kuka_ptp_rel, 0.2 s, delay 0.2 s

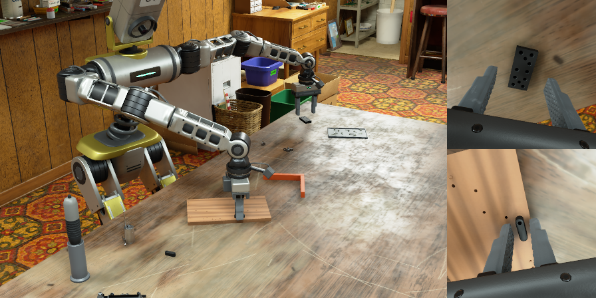R joints 91 -4 -125 43 -62 68 -12, 562 -25 24, 0 0 -100, 79 -61 0, 21. L joints 87 103 -110 54 -75 72 -76, 151 746 42, 0 0 -100, -41 -91 0, 59. Torso joints 347. Base. Camera 1665 -1073 853, -69 62 -38, 68 74 -2

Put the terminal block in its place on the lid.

R: PTP_REL {A1 0.11, A2 0.03, A3 0.03, A4 0.08, A5 0.02, A6 0.07, A7 0.03}
R: GRIP(15.2)
L: PTP_REL {A1 0.01, A2 -0.20, A3 -0.61, A4 -0.21, A5 0.46, A6 -0.42, A7 -0.15}
L: GRIP(51.8)
